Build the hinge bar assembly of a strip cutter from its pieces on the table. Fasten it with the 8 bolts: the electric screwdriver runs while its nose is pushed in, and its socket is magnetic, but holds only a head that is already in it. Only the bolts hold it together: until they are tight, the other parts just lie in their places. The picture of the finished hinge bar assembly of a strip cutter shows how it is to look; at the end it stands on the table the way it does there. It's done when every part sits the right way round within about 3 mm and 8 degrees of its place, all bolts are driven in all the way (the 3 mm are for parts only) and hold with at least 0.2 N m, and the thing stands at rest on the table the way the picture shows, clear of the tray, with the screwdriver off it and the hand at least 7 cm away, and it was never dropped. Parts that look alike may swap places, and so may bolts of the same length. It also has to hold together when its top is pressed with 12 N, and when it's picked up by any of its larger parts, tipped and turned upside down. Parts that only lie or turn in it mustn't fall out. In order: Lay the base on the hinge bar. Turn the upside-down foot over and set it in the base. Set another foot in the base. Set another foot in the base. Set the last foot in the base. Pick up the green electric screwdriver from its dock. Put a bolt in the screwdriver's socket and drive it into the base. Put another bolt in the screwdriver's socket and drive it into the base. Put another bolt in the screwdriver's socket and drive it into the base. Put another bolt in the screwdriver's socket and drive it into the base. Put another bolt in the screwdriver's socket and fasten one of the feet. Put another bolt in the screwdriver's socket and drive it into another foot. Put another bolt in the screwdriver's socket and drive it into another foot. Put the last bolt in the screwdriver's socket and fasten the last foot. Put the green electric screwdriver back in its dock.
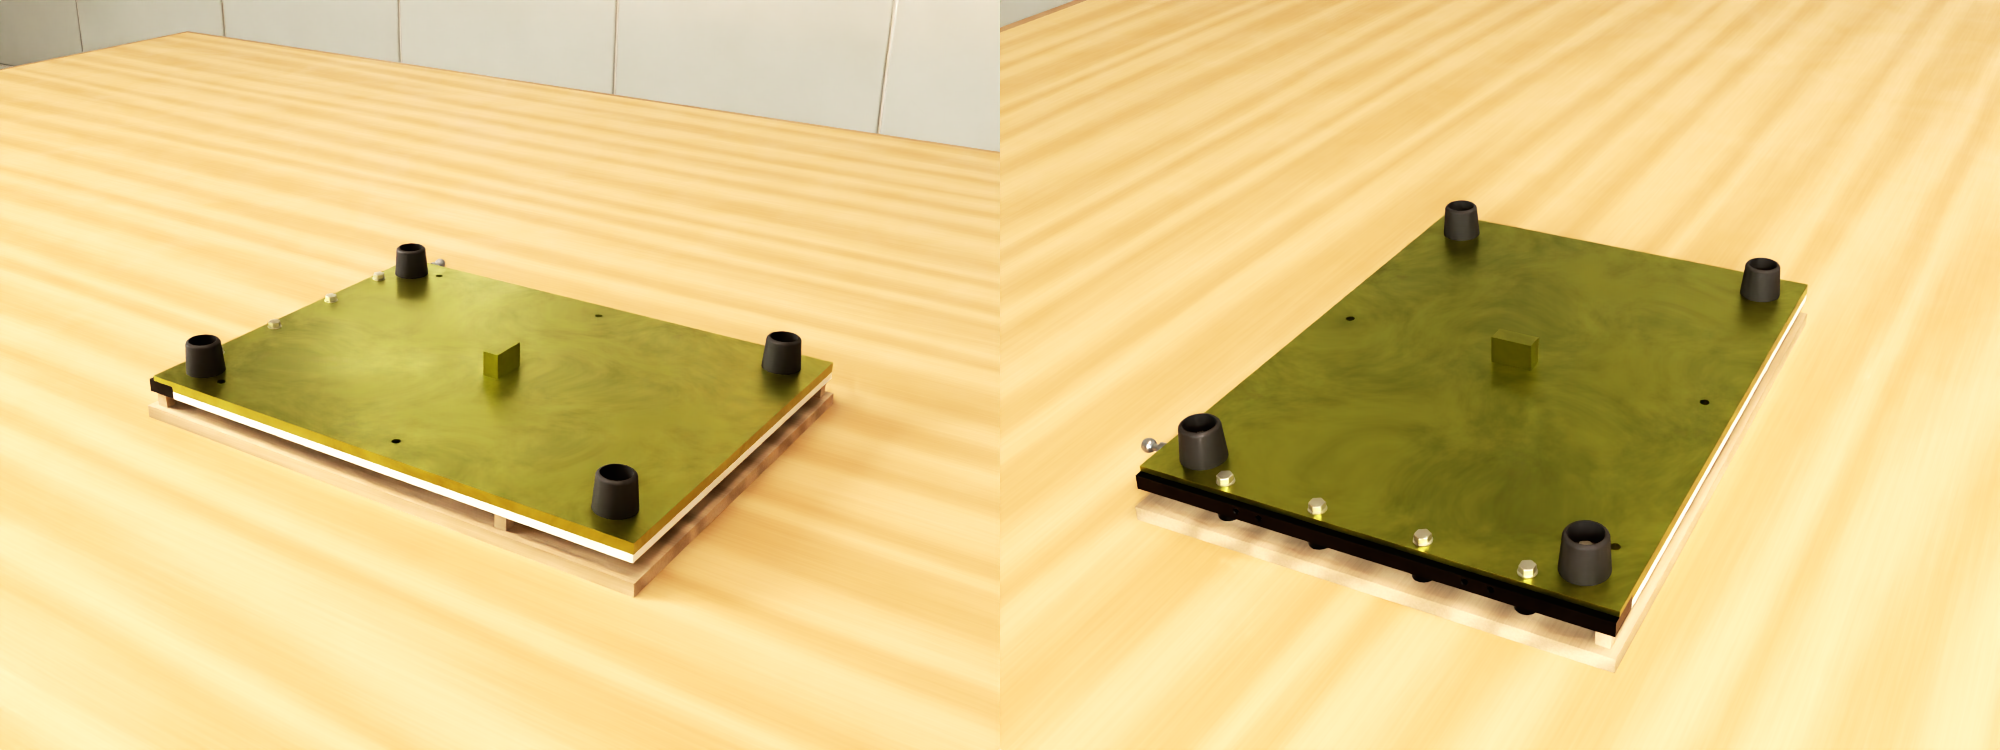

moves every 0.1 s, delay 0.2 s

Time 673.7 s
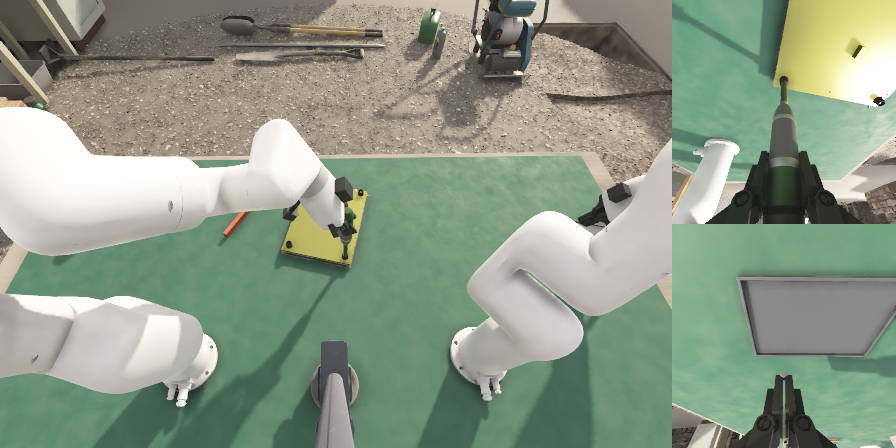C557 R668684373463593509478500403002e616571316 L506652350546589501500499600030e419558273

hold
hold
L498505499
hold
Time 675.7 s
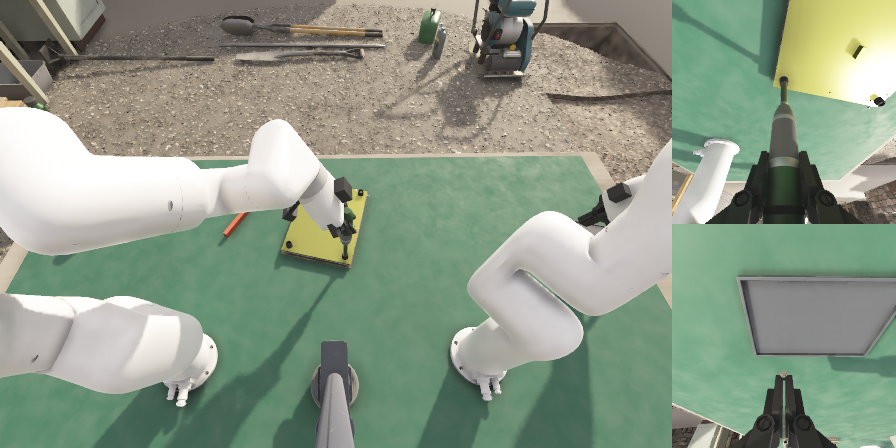C557 R668684373463593509478500403002e616571316 L506652350546589501499499600030e419558272

L500500499499497500500
L500499499500498500500
L501498500
L501496500
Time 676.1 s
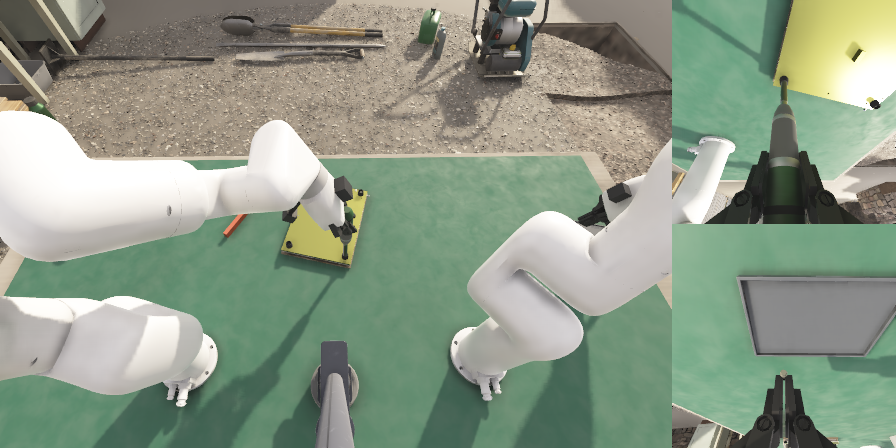C557 R668684373463593509478500403002e616571316 L506652350546589503494499600030e419559271

L501493501
L501489501
L500486501
L499488500
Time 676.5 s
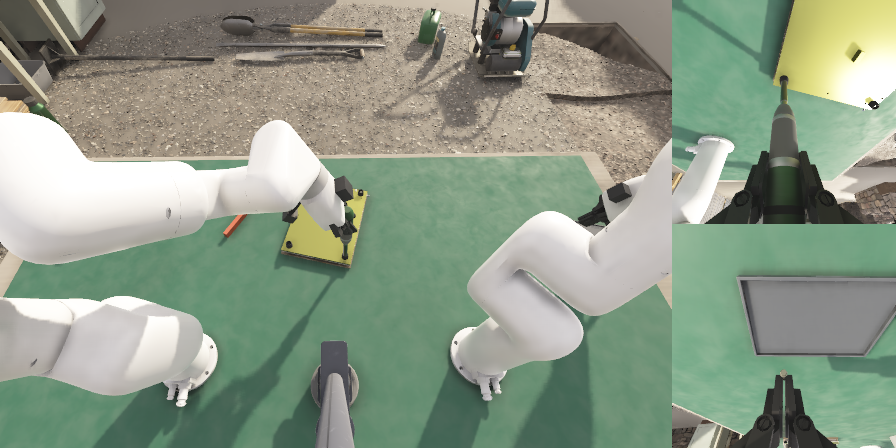C557 R668684373463593509478500403002e616571316 L506650350545589503494499600030e419559270

L499490501
L499493501
hold
hold
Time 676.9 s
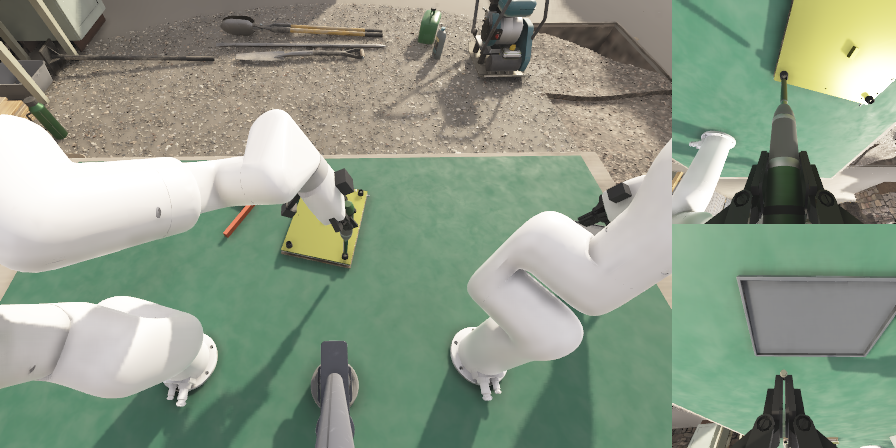C557 R668684373463593509478500403002e616571316 L506646350545589503494499600030e418559268

hold
hold
hold
L500499500
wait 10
R500498500500499500500 L500497500
R499495500501495500500 L500491501
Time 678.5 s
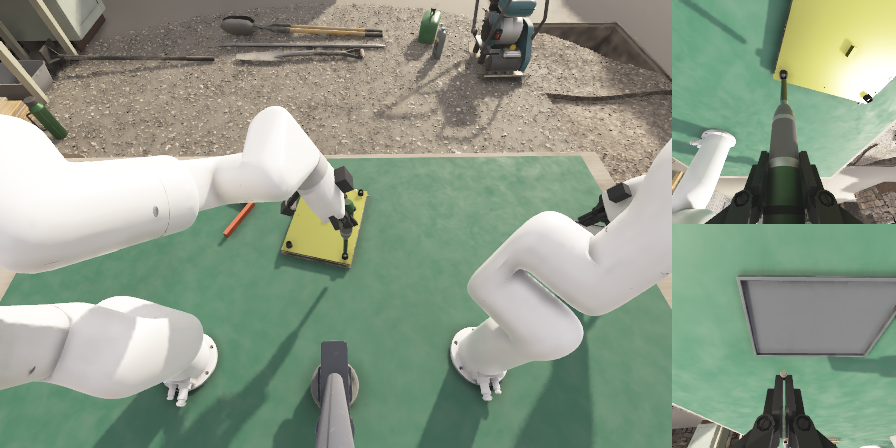C557 R668684373463593509478500403002e616571316 L506645350546589503494499600030e418559268

R496490501502490501500 L501484505500498500500
R491488502504484501500 L501480512500497501500
R483487504506479502500 L502477521500497500500
R472489506506475503500 L503477532500496500500
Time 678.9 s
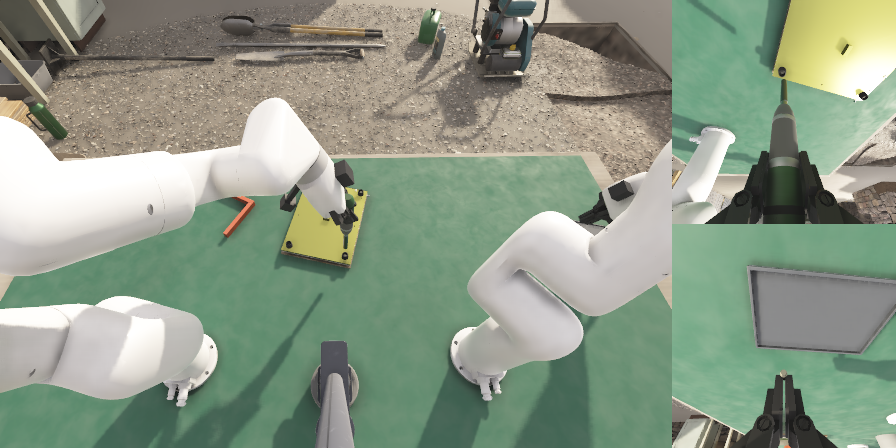C557 R666680373462592506492504400002e615570315 L506640353545589504492499600030e418560267

R463492507507471503500 L503479542500495500500
R458495507508469504500 L503481549500495500500
R459498506509471505500 L501486549500495500500
R456500506509471506500e493496496 L502488545500496499500
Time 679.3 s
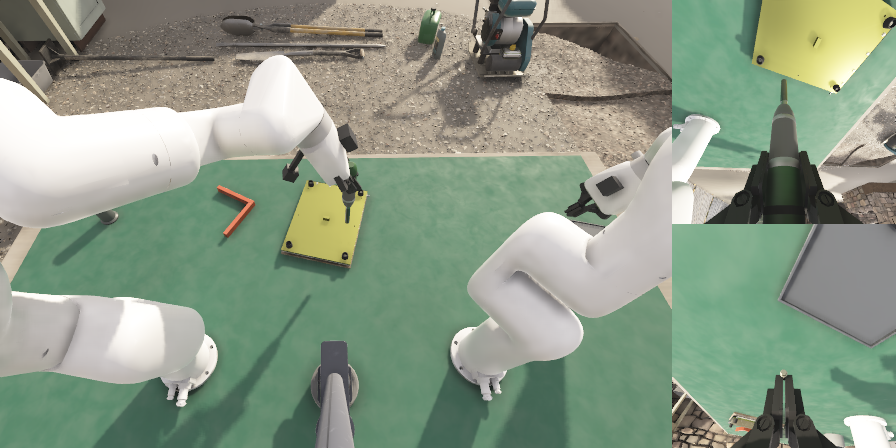C557 R652676376456590499532515407002e610568314 L508631369544589507485500599030e422558279

R455500507510470506500 L503490536501497499500
R458500506510471506500 L502494525501498500500
R457500507510472507500 L501496515501498500500
R456499507511472508500 L500498507
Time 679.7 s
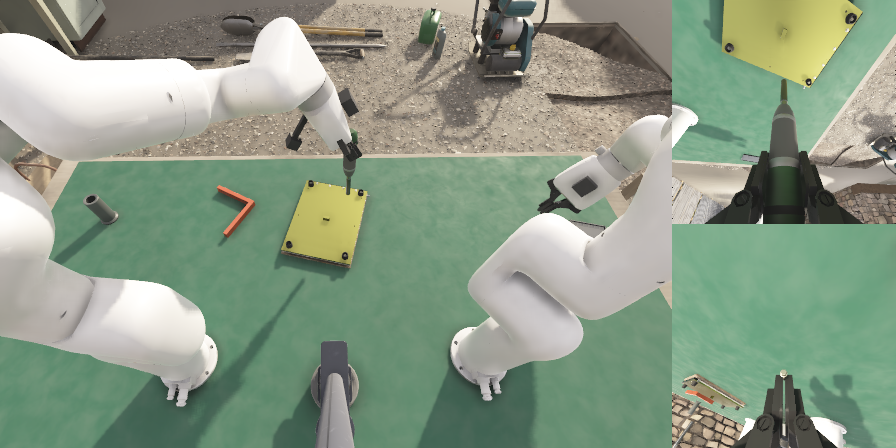C557 R634676379451587492567531432002e607566313 L508627385544589509481499598030e423558292

R459498507511473508500
R458499507512472509500
R458500506512473509500
R459500505512474510500
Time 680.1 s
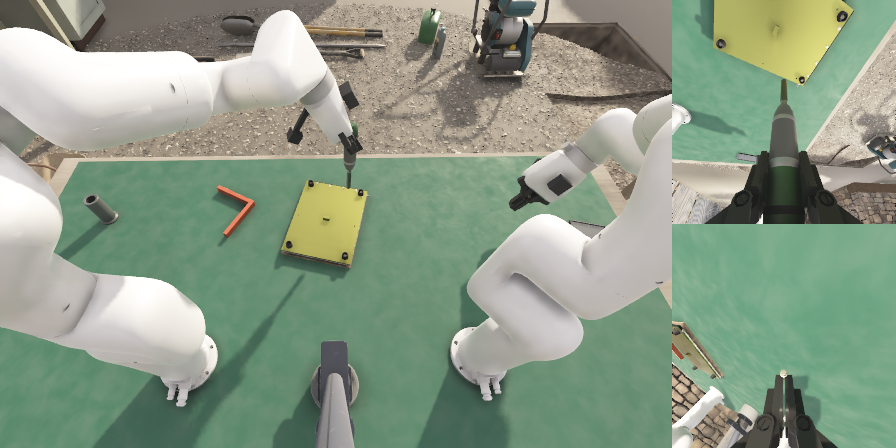C557 R615676382446582484583549472002e604565314 L508627387544589510479499598030e423558293

R457499507513474511500
R457500507513474511500
R458500507513474511500
R460500508513475512500
